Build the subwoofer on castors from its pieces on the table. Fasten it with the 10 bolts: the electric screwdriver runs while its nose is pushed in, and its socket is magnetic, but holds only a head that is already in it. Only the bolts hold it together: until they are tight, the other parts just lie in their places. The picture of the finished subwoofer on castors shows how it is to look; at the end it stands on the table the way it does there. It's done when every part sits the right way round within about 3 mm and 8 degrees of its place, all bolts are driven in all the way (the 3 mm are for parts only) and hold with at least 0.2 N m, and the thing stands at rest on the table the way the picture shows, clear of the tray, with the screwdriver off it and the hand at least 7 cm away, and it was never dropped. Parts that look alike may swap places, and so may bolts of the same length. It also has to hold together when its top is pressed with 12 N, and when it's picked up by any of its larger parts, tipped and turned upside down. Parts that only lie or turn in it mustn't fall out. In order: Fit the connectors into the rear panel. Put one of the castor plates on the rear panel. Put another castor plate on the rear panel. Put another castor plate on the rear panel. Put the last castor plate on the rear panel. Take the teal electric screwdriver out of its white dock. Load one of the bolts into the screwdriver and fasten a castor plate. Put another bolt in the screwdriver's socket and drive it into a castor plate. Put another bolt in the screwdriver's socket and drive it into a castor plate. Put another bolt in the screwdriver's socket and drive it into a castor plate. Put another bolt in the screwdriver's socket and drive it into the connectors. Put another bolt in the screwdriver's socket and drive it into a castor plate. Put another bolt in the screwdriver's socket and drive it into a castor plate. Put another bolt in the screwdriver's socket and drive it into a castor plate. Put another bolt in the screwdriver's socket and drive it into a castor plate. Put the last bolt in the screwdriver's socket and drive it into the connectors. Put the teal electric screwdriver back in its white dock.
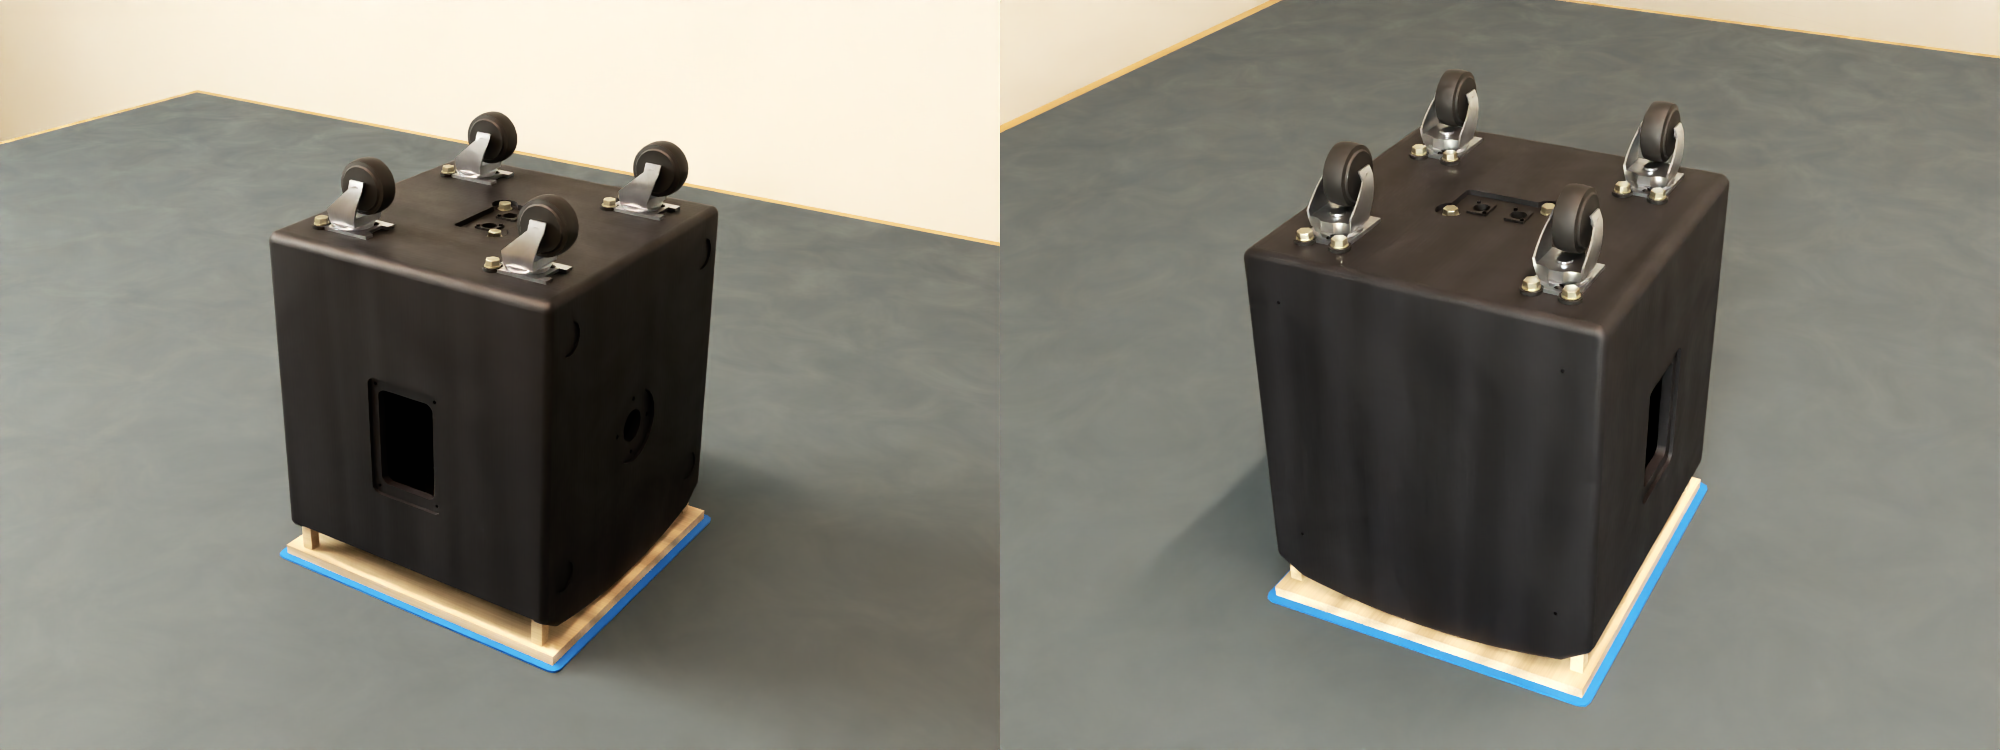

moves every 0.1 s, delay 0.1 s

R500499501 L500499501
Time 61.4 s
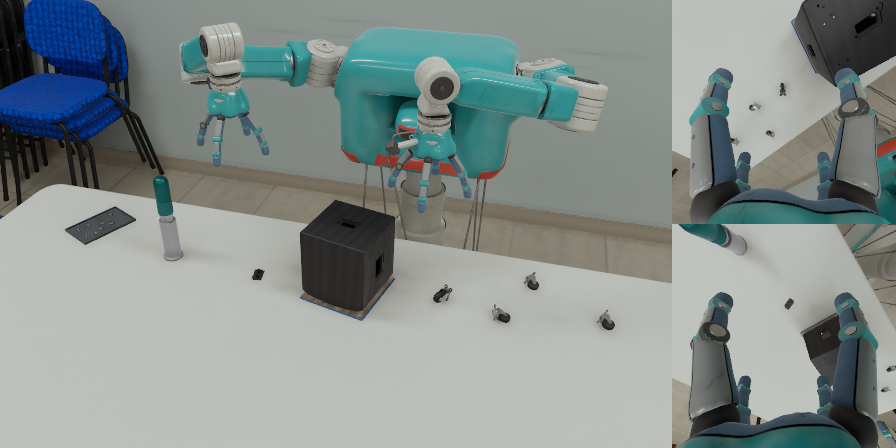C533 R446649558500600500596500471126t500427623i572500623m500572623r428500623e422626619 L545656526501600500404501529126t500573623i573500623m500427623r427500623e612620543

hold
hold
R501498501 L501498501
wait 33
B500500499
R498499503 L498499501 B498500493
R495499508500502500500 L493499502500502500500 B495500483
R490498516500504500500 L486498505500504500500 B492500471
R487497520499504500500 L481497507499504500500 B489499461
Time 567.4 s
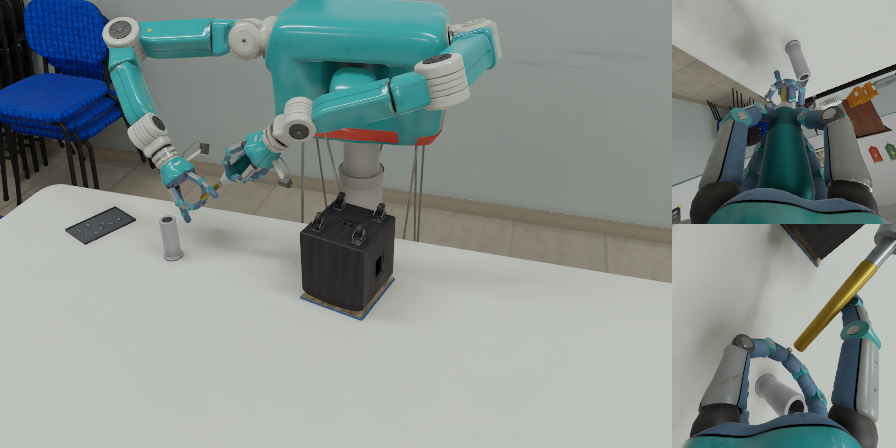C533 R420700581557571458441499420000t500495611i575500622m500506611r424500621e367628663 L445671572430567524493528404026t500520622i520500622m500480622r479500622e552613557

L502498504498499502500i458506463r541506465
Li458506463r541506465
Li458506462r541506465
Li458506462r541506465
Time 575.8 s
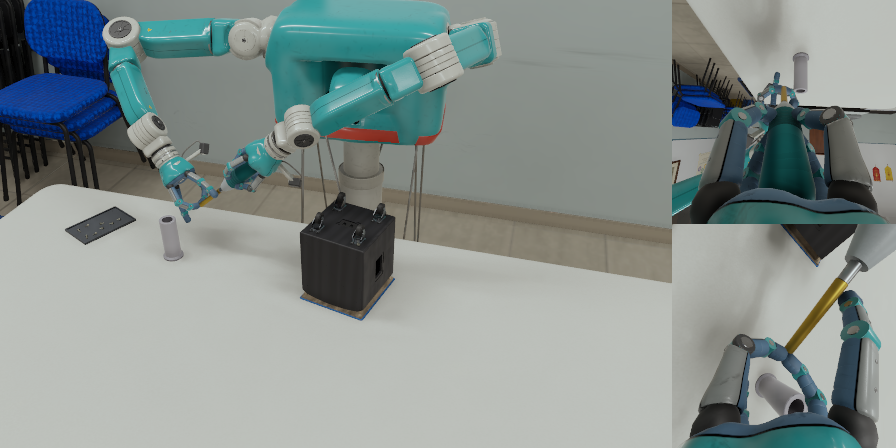C533 R420700581557571458441499419000t500495611i575500622m500506611r424500621e367628663 L444676572429567522523552418026t500520622i520500622m500480622r479500622e547607560

L500498501486513504500i458506463r541506465
L500498501486513505500i458506463r541506465
L500498500487512505500i458506463r541506465
L500498501487512504500i458506463r541506465
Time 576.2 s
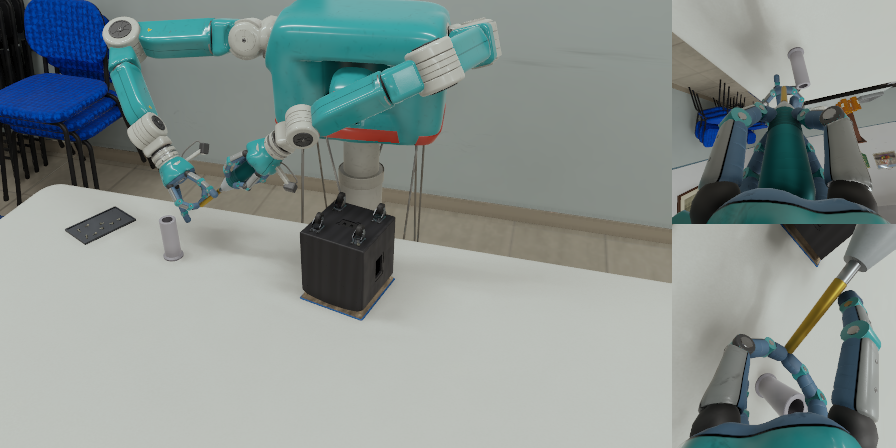C533 R420700581557571458441499419000t500495612i575500622m500506611r424500621e367628663 L444676573429567522503534406026t500520622i520500622m500480622r479500622e548608559

L500498501490509503500i458506463r541506465
L500497501495504502500i458506463r541506465
Li458506463r541506465
Li458506463r541506465
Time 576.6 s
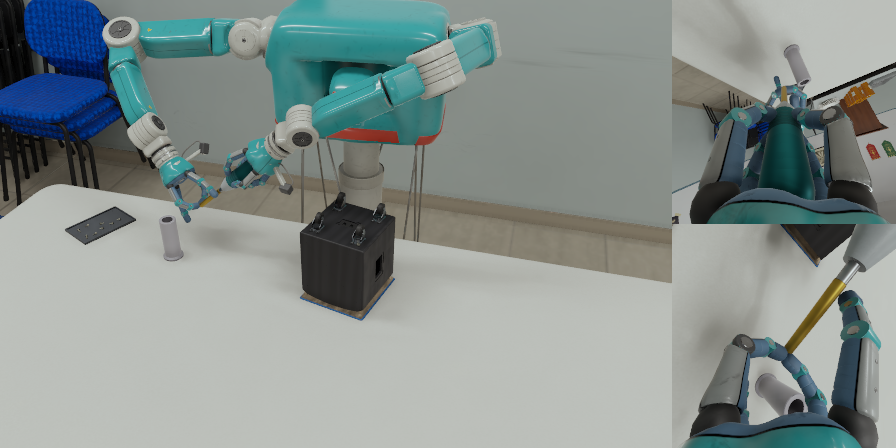C533 R420700581557571458441499419000t500495612i575500622m500506611r424500621e367628663 L444676573429567522494525403026t500520622i520500622m500480622r479500622e548609559

Li458506463r541506465
Li458506463r541506465e494489505
Rt500508493 Li458506463r541506465
Li458506463r541506465
L500498501501499500500i458506463r541506465
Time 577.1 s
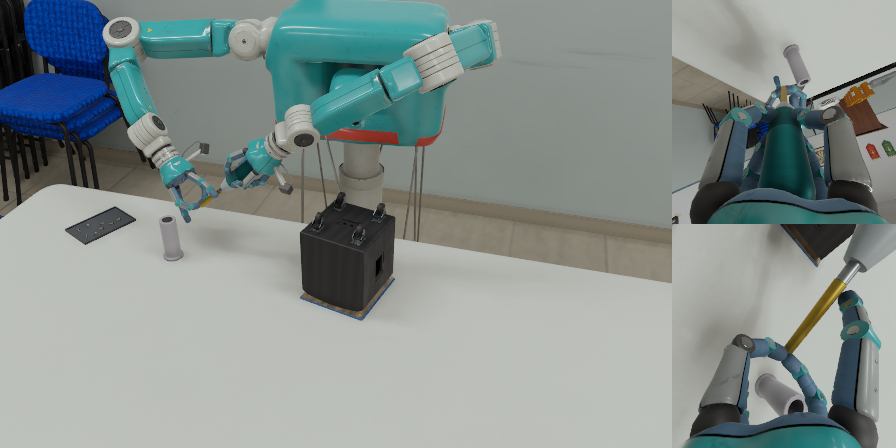C533 R419700581557571458441499419000t500495612i575500622m500506611r424500621e367628663 L444676573429567522494525403026t500520622i520500622m500480622r479500622e547606560

L500498500503497499500i458506463r541506465
L500498501506495498500i459506463r541506465
L500498501508492498500i458506463r541506465
L500498501511490497500i458506463r541506465
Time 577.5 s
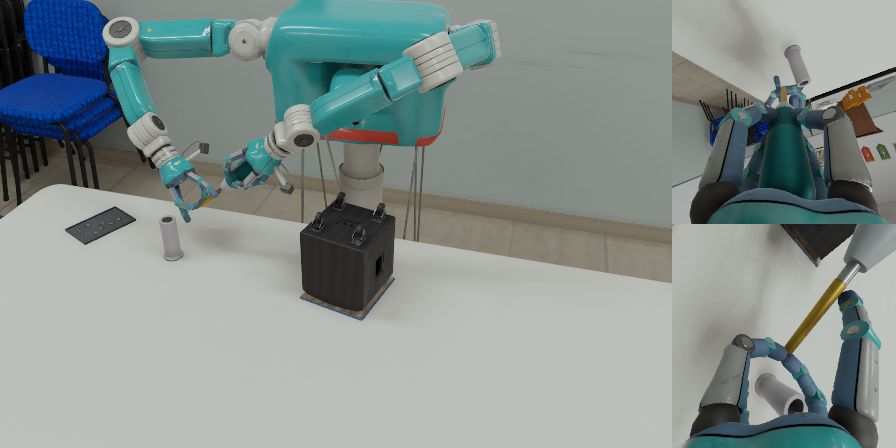C533 R420700581557571458441499419000t500495612i575500622m500506611r424500621e367628663 L444676573429567522500532405026t500520622i520500622m500480622r479500622e546606561

L500498501512489496500i458506463r541506465
L500498501510490497500i458506463r541506465
L500498501505495498500i458506463r541506465
Li458506463r541506465
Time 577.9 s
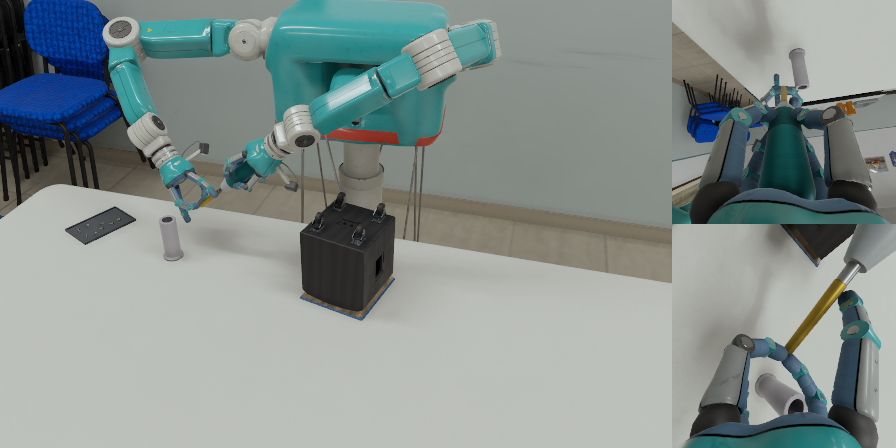C533 R420700581557571458441499419000t500495611i575500622m500506611r424500621e367628663 L444676573429567522516545412026t500520622i520500622m500480622r479500622e546605561

L500497501i458506463r541506465
Li458506463r541506465
Li458506463r541506465e498497501
Li458506463r541506465
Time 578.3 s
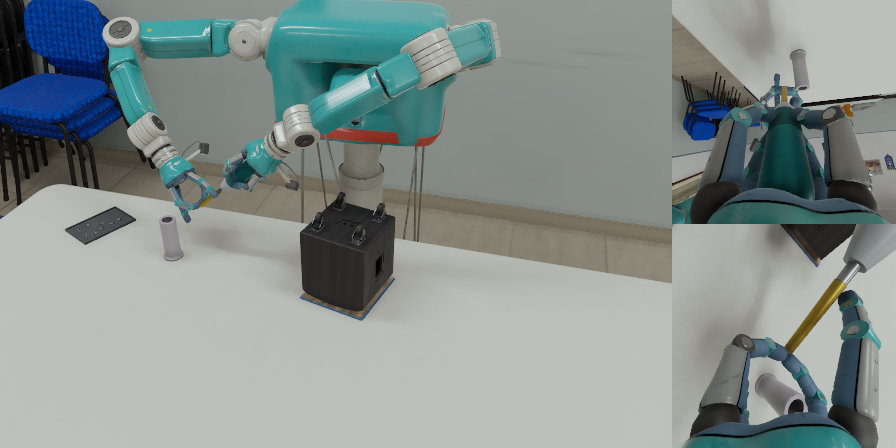C533 R420700581557571458441499419000t500495611i575500622m500506611r424500621e367628663 L444676573429567522516546412026t500520622i520500622m500480622r479500622e545604561

L500498501i458506463r541506465
Rt500507494m500490492 Li458506463r541506465
R501499500t500503498m500496497 Li458506463r541506465
Rt500499500m500501500 Li458506463r541506465
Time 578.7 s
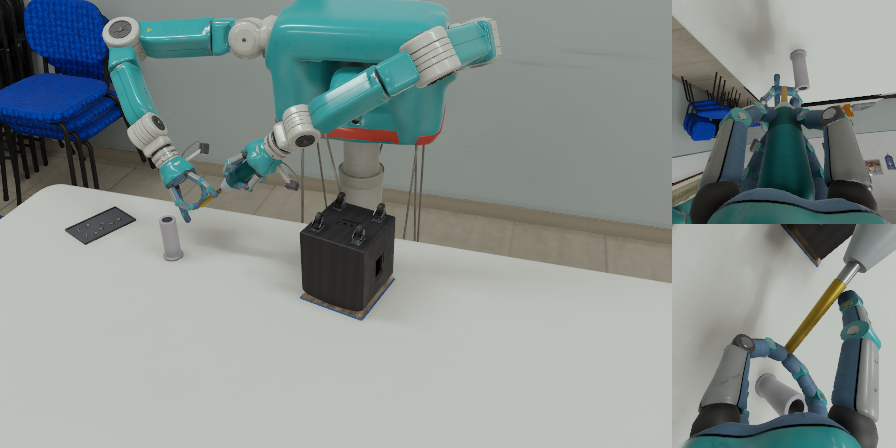C533 R420700581557571458441499419000t500495611i575500622m500506611r424500621e367628663 L444676573429567522516545412026t500520622i520500622m500480622r479500622e545604561

Rt500498500m500502500 Li458506463r541506465
Rt500496500m500503500 Li458506463r541506465
Rt500495500m500504500 Li458506463r541506465
Rt500494500i509500496m500506500r492500496 Li458506463r541506465
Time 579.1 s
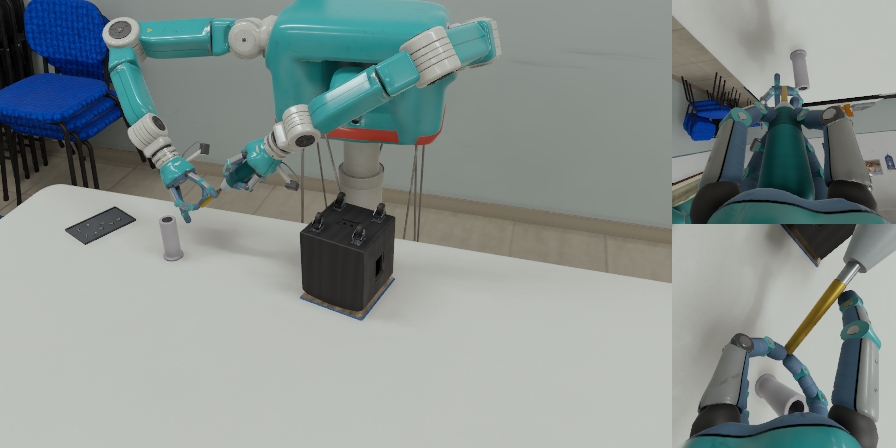C533 R420700580557571458441499419002t500492611i575500622m500508611r424500621e367628663 L444676573429567522516545412026t500520622i520500622m500480622r479500622e545604562

Ri512500494m500504500r486500492 Li458506463r541506465
Rt500498500i511500493m500502500r488500493 Li458506462r541506465
Ri508500494r490500493 Li458506462r541506465
Ri508500494r492500494 Li458506462r541506465
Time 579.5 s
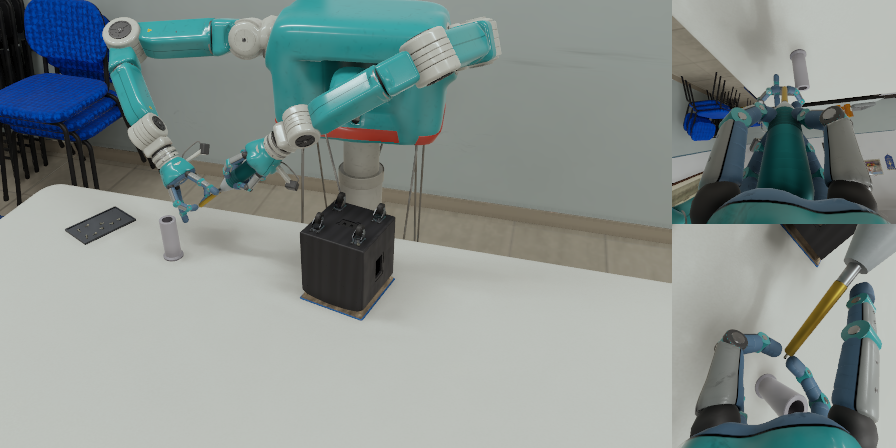C533 R420700580557571458441499419011t500488611i586500616m500512611r412500615e367628663 L444676573429567522516545412026t500520622i520500622m500480622r479500622e545604562

R499499501i509500493 Li458506463r541506465
R498500501r496500497 Li458506463r541506465
R497501502r497500498 Li458506462r541506465
R496502502 Li458506462r541506465
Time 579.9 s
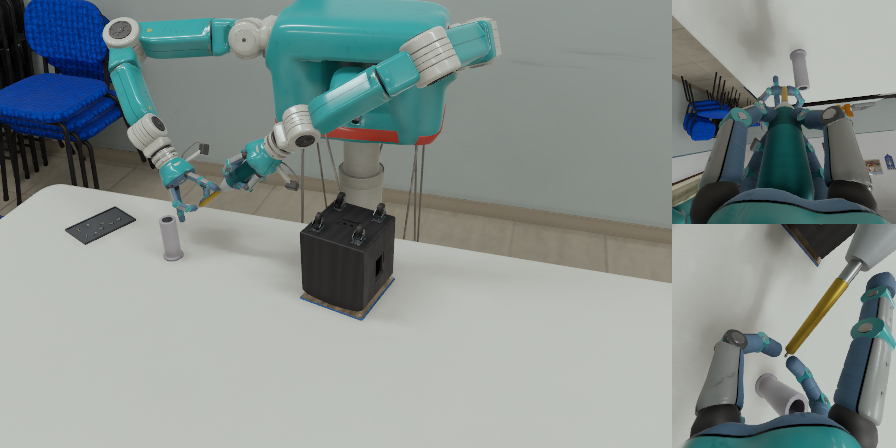C533 R419701581557571458441499419011t500488611i595500609m500512611r405500610e367628663 L444676573429567522516545412026t500520622i520500622m500480622r479500622e545604562

R496502502 Li458506462r541506465
R497502502 Li458506463r541506465
R498501502 Li458506463r541506465
Li458506462r541506465
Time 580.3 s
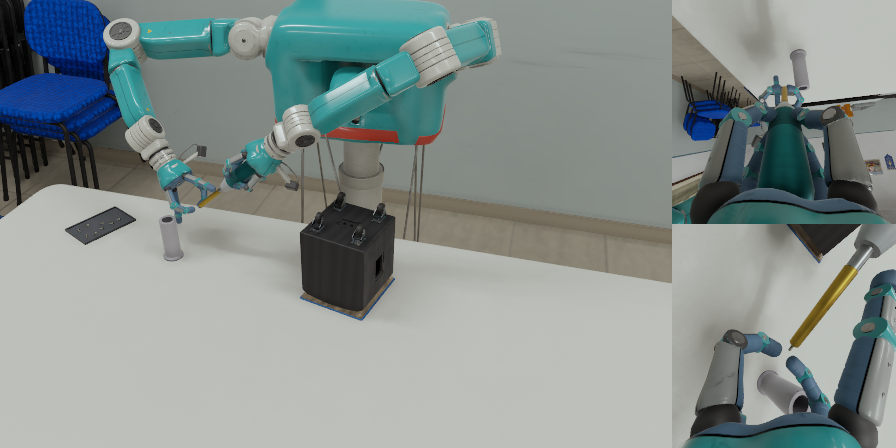C533 R418702581557571458441499419011t500488611i596500609m500512611r404500608e367629664 L444676573429567522516545412026t500520622i520500622m500480622r479500622e545604562

Li458506462r541506465
Li458506462r541506465
Li458506463r541506465
Li458506463r541506465
Li458506462r541506465
Li458506462r541506465
Li458506462r541506465
Li458506463r541506465
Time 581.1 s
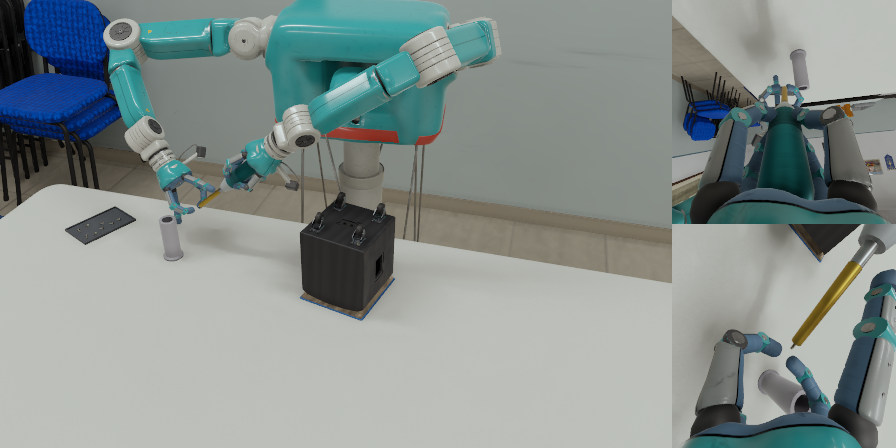C533 R417702581557571458441499419011t500488611i596500609m500512611r404500609e367629664 L444676573429567522516545412026t500520622i520500622m500480622r479500622e545604562

Li458506463r541506465
Li458506462r541506465
Li458506462r541506465
Li458506462r541506465
Li458506463r541506465
Li458506463r541506465
Li458506462r541506465
Li458506462r541506465
Li458506462r541506465
Li458506463r541506465
Li458506463r541506465
Li458506462r541506465
Li458506462r541506465
Li458506462r541506465
Li458506463r541506465
Li458506463r541506465
